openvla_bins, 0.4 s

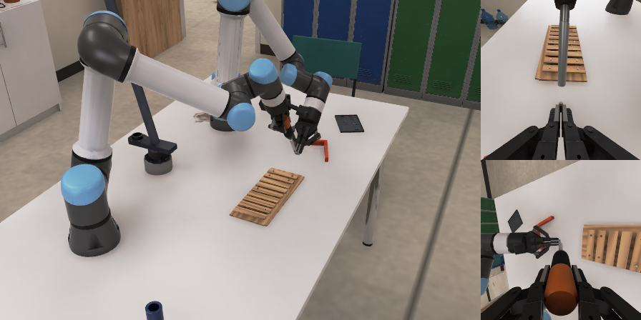R 144 -121 1720, 29 47 83, -39 85 -35, 33. L 213 -44 1911, -34 91 -22, -89 -25 38, 2. Camera 1013, -2 -85 -52

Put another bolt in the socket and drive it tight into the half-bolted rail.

128 128 128 128 128 128 44 124 127 119 125 132 129 0
